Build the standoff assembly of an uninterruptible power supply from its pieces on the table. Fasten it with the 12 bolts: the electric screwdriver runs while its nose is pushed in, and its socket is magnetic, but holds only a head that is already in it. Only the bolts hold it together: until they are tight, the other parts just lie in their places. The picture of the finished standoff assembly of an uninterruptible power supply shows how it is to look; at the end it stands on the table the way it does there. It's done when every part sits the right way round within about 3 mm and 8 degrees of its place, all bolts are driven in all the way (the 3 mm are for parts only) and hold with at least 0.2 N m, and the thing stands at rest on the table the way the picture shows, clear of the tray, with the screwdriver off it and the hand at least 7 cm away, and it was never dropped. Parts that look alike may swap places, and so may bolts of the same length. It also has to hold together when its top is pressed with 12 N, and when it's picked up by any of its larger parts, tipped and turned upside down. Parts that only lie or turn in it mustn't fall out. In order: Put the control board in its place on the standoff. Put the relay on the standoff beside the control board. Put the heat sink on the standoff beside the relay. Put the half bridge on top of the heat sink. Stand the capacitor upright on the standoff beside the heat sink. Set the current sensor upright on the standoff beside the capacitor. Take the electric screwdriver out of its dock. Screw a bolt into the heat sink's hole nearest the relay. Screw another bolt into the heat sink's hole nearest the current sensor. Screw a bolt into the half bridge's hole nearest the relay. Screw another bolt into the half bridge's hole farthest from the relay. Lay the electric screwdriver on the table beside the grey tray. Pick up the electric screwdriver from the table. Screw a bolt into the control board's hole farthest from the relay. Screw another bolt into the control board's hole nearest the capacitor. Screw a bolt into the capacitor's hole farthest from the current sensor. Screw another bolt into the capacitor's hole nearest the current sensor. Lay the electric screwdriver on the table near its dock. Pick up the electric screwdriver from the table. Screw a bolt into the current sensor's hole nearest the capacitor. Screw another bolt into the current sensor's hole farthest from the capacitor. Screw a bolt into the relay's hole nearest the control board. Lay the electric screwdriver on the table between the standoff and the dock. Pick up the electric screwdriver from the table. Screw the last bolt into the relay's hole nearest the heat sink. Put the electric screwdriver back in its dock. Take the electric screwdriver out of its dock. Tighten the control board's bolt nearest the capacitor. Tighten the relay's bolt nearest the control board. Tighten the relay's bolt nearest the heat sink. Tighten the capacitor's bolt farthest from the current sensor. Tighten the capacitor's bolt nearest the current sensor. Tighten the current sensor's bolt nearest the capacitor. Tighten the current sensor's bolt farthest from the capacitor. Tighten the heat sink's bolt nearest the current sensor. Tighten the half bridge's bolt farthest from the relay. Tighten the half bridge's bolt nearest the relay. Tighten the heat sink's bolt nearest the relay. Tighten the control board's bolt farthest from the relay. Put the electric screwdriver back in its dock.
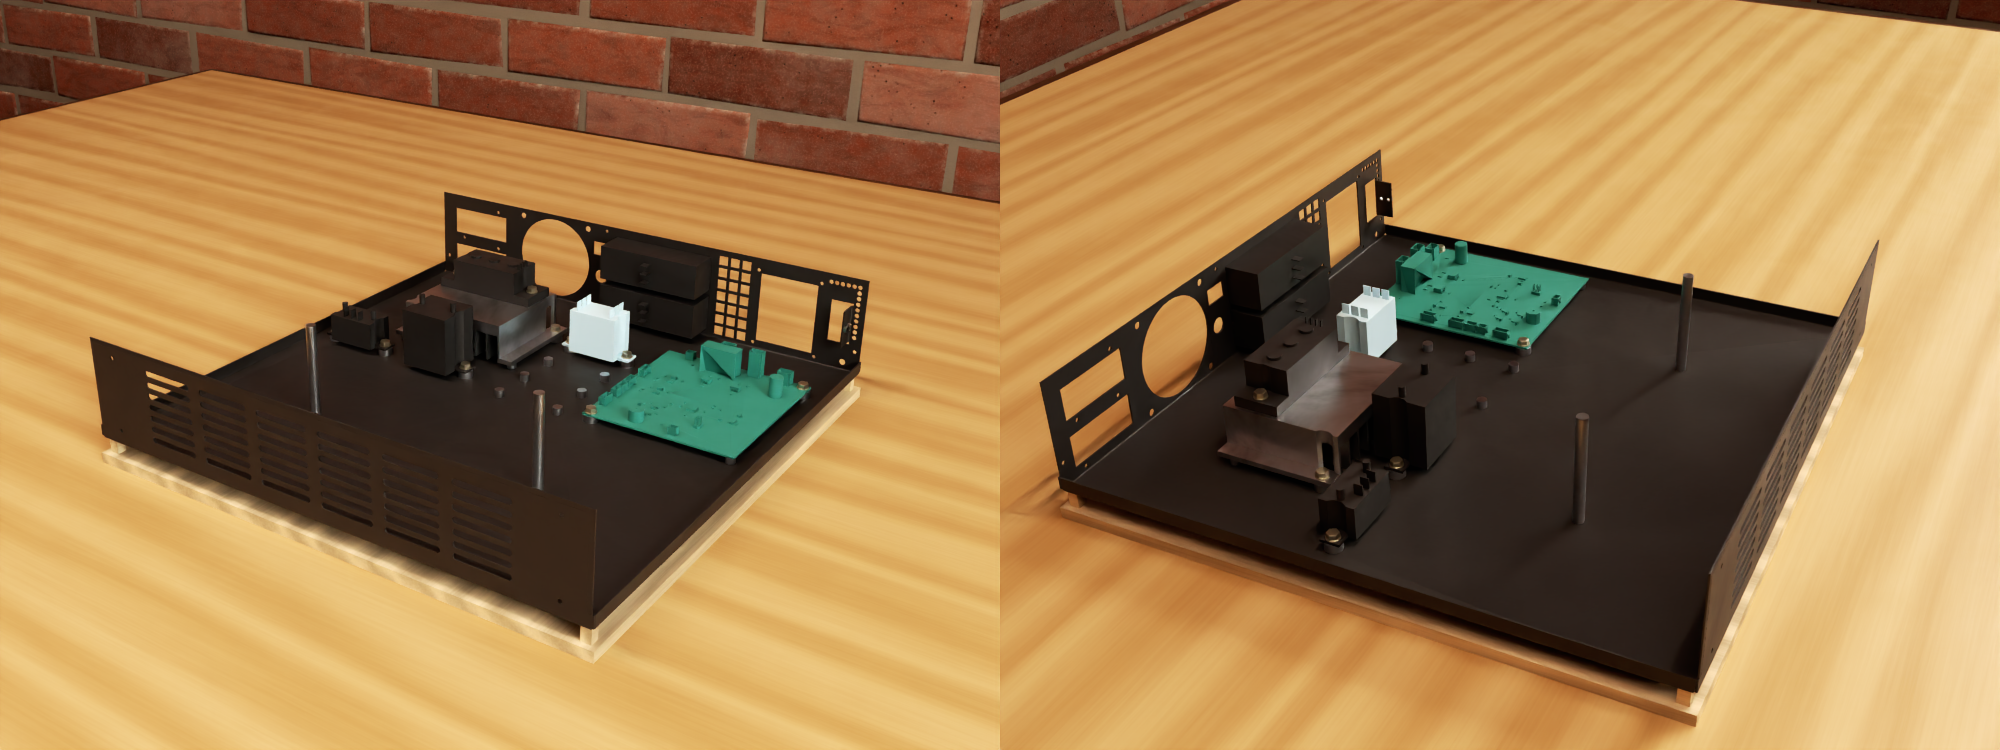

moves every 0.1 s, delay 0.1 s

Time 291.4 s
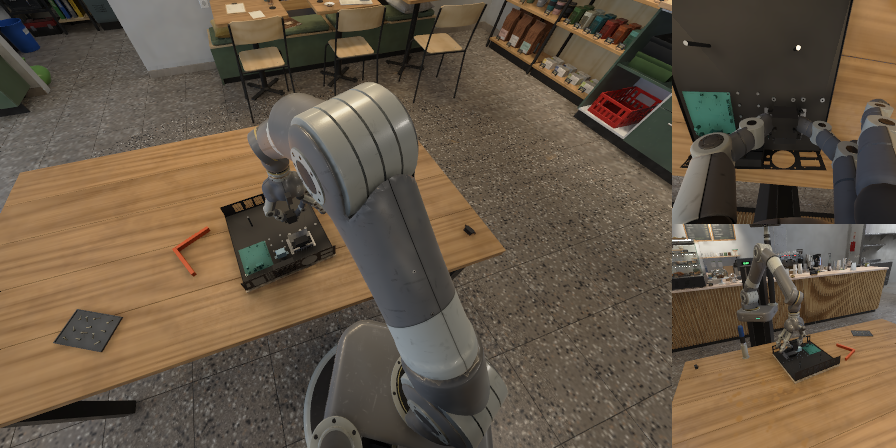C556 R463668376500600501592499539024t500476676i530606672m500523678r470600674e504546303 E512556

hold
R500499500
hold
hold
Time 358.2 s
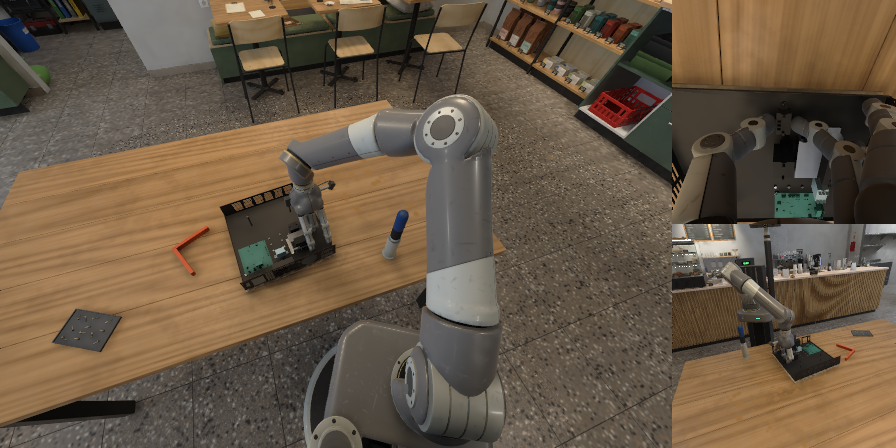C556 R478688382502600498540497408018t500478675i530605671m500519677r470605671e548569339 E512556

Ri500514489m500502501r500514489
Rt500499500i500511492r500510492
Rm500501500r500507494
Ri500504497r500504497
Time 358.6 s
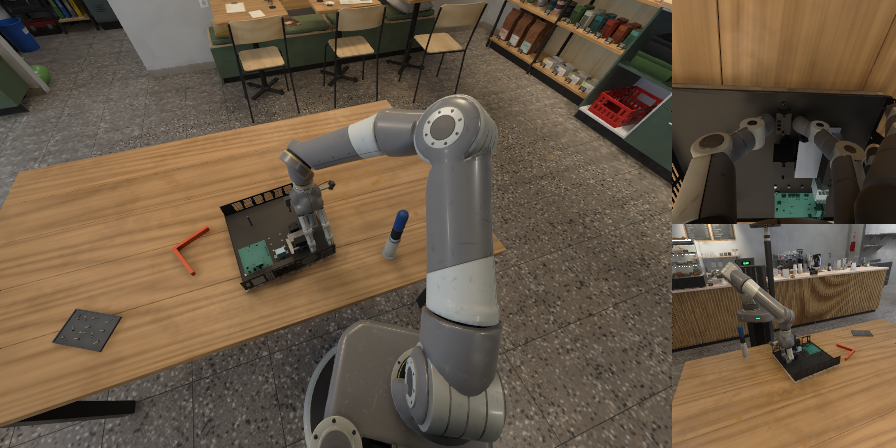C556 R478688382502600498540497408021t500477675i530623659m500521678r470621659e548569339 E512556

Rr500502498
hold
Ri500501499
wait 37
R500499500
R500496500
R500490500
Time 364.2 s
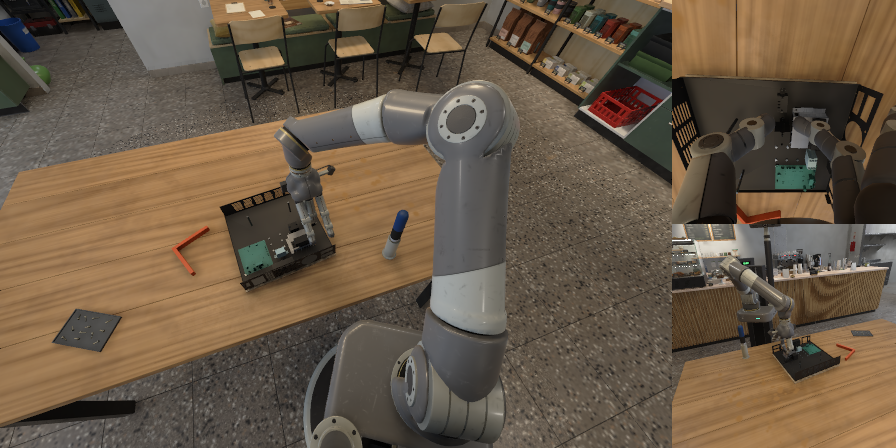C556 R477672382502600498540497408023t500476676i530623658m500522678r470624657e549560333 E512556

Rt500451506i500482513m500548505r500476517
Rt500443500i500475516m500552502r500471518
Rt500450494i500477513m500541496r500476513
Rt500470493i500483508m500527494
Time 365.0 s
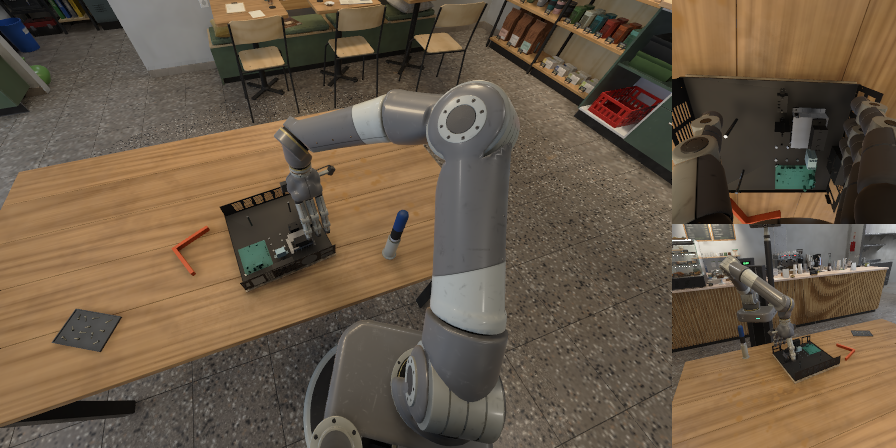C556 R477672382502600498540497408152t500408677i530590678m500590678r470591678e549560333 E512556

hold
hold
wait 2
R502499499500500498500t500502501i500499500m500499500r500499500
R504498497501500495500t500506502i500497501m500497501r500497501
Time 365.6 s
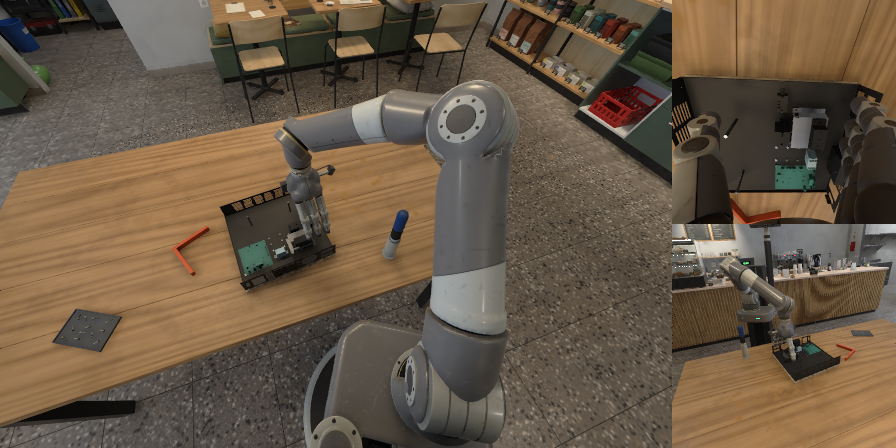C556 R478672382502600498540497408152t500407676i530590678m500590678r470590678e549560333 E512556

R507497493502501491500t500513504i500494502m500493502r500493502
R512495488503503486500t500522507i500489504m500489504r500489504
R516493485504504480500t500520505i500489503m500489503r500489503
R519492483505504475500t500521504i500489503m500489503r500489503
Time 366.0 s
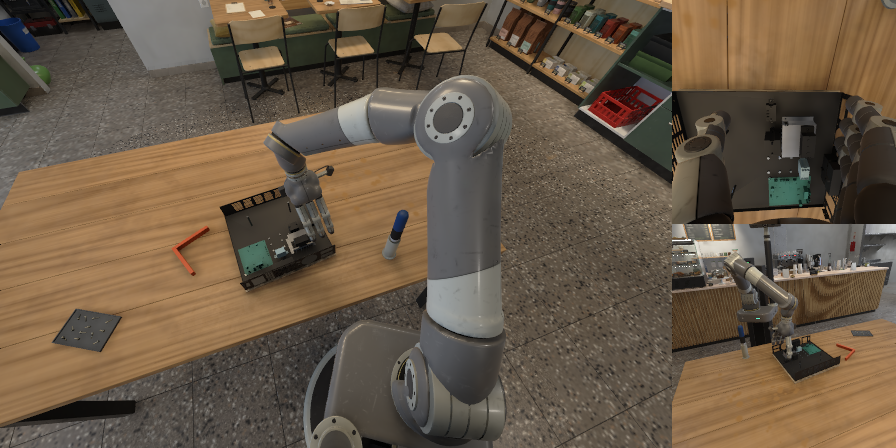C556 R483670377523597501535493407132t500425682i530580681m500580681r470580681e540556329 E512556

R522493481507504472500t500509501i500496501m500496501r500496501
R524493479508504471500t500511501i500494501m500495501r500494501
R524493479508505470500t500502499i500498499m500498499r500498499
R523493480508504470500t500508499i500494500m500494500r500494500e458510495
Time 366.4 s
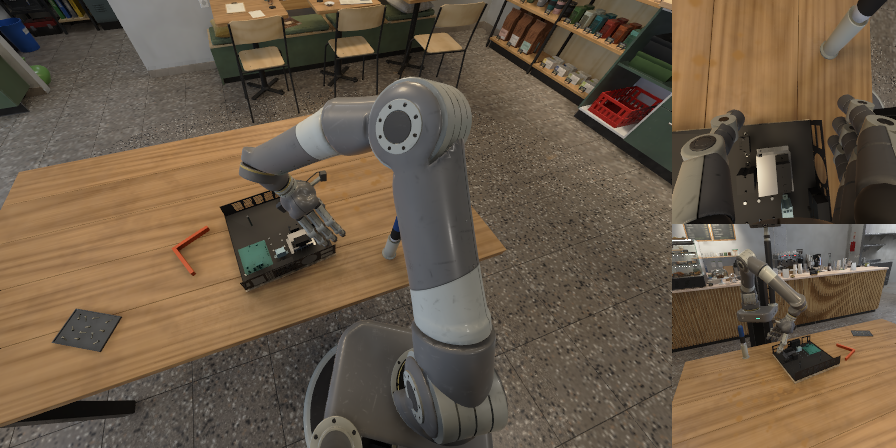C556 R494667369560579508525490404113t500438683i530573683m500573683r470573683e522554324 E512556

R523493480509503471500t500502498i500498499m500497499r500498499
R524493479509503471500t500509497i500493499m500493499r500493499
R523493479509503470500t500503497i500496498m500496498r500496498
R523493480510503470500t500510497i500492499m500492499r500492499
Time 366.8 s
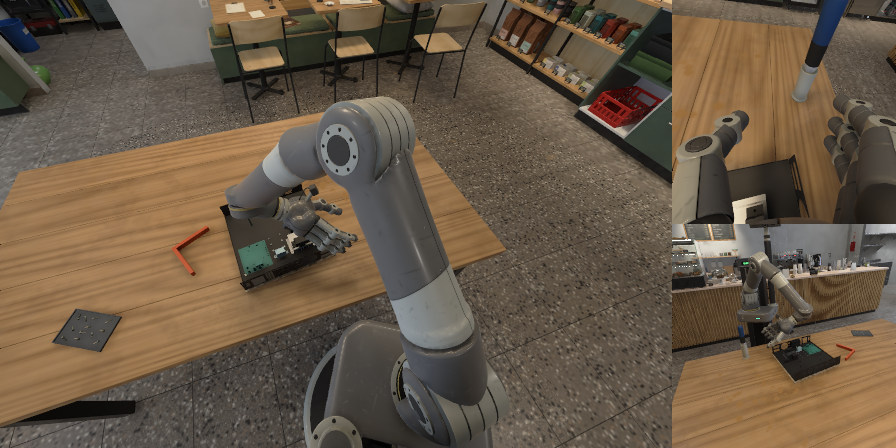C556 R503664361585551512518493402101t500443681i530568682m500567682r470568682e510558322 E512556

R522494482510502473500t500504497i500494498m500495498r500494498
R521495483508501477500t500511497i500490499m500490499r500490499
R517496487506500482500t500505497i500493498m500493498r500493498
R511498492504500488500t500513497i500489499m500489499r500489499
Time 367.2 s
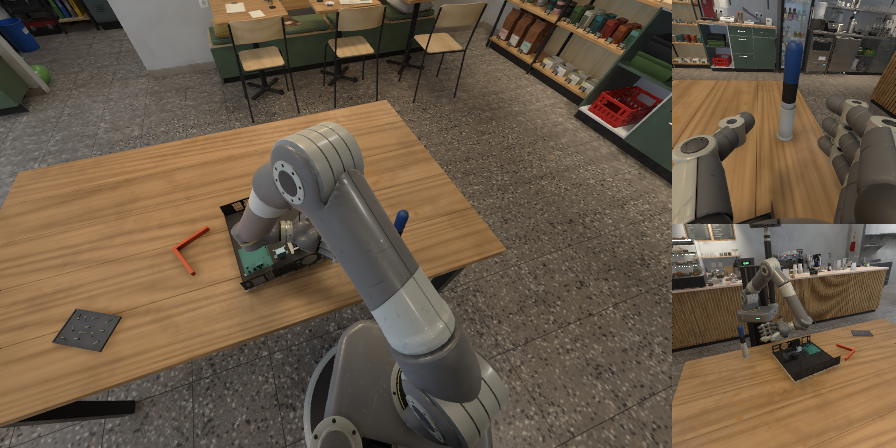C556 R512661354598515514515500401084t500452678i530558680m500559680r470558680e494566319 E512556

R506499495502500493500t500514496i500488498m500488498r500488498
Rt500522493i500480497m500480497r500480497
Rt500492500i500496499m500496499r500496499
hold
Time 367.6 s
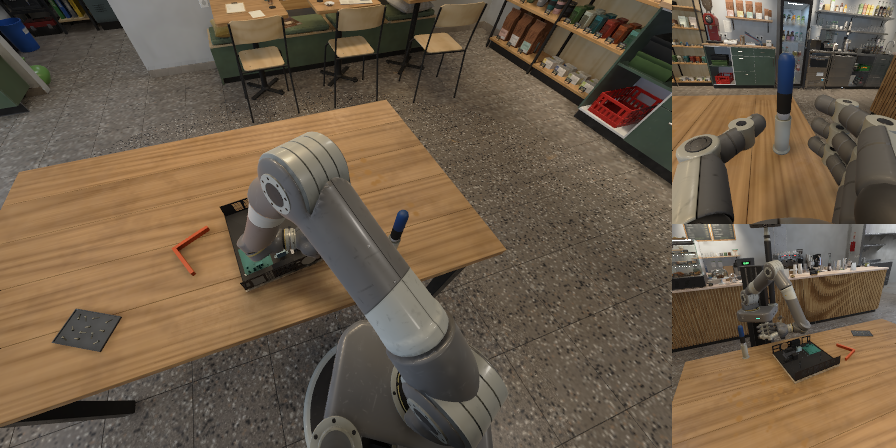C556 R515660352599506515515501401050t500468673i530542677m500542677r470542677e490569318 E512556

Ri500506501
hold
hold
hold
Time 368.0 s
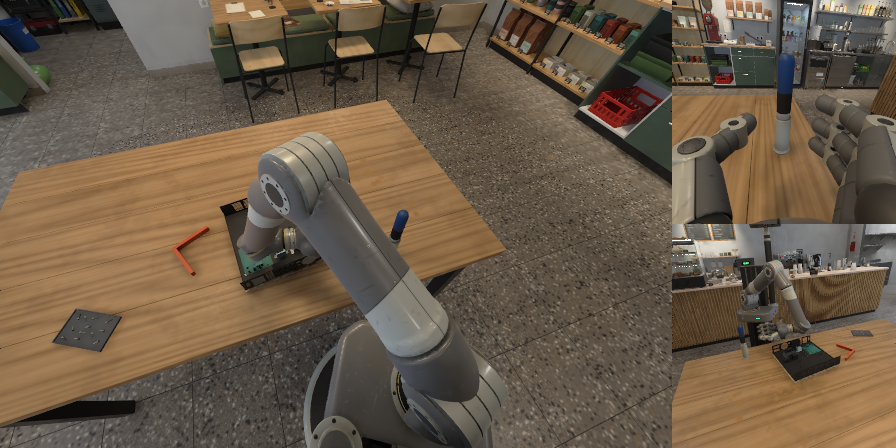C556 R515660352599506515515501401071t500452676i530546678m500546678r470546678e489569317 E512556

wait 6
R501500500
R506500501
R512501502e507500506
R520501503501501499500
R527502504
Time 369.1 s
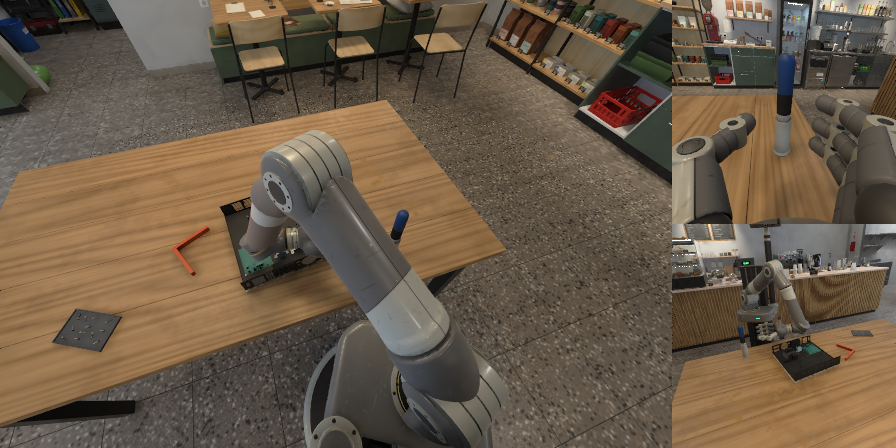C556 R517660352599506515515501401071t500452676i530546678m500546678r470546678e491569319 E512556

R530502505
R531502504e519495511
R528502503
R525502503
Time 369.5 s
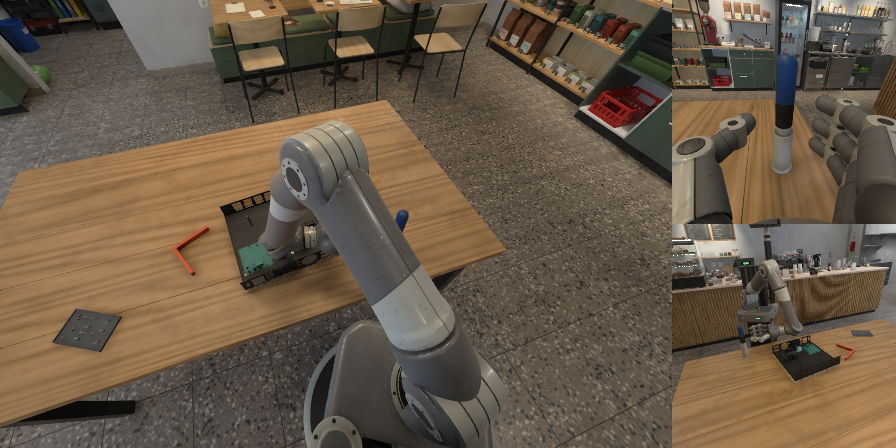C556 R530661354599505514514502401071t500452676i530546678m500547678r470546678e498567323 E512556

R522501503
R518501503
R512501502
R507500501
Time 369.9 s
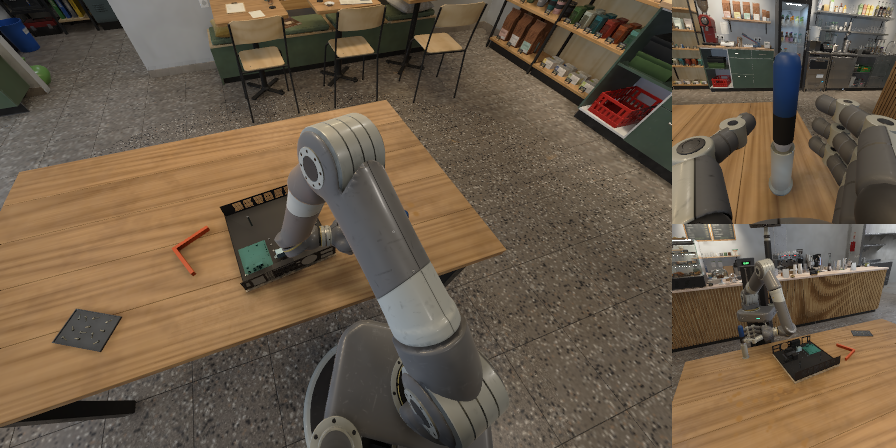C556 R539662355599505514514502401071t500452676i530546678m500547678r470546678e503566325 E512556

hold
R501500500
hold
hold
hold
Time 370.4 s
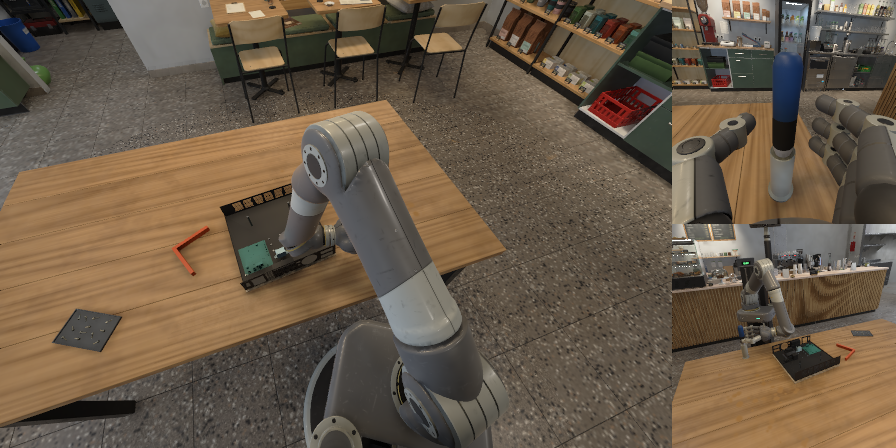C556 R541662356599505514514502401071t500452676i530546678m500547678r470546678e504566326 E512556

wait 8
Rt500504500i500496500m500496500r500496500
R502500500t500505500i500495500m500495500r500495500
R503500500t500509500i500491500m500491500r500491500
R504500500t500505500i500495500m500495500r500495500
R504500500499500501500t500505500i500495500m500496500r500495500
Rt500501500i500499500m500500501r500500501
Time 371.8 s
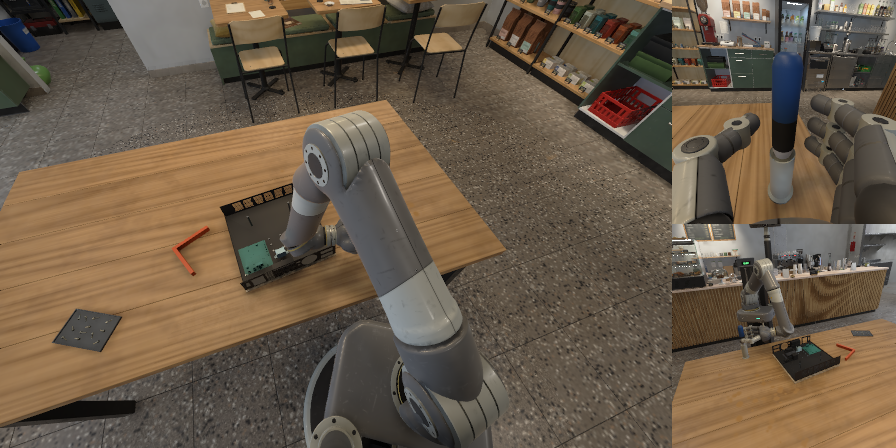C556 R543662356599506514514502401058t500458676i530539678m500539678r470539678e505565326 E512556

Rt500507499i500496500m500497500r500497500
Rt500516497i500492499m500492499r500492499
Rt500523494i500488498m500487498r500488498
Rt500518495i500490498r500489498
